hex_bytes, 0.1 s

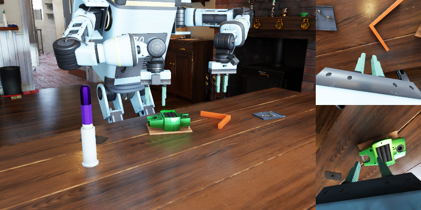R -10 299 1079, 0 100 0, 100 0 6, 50. L 278 291 1264, -1 100 0, -99 -1 -16, 19. Base. Camera 405, 0 28 96, 100 0 0

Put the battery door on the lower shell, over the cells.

79F7008467FF7F287F8CA800800800800800800D3C800800800
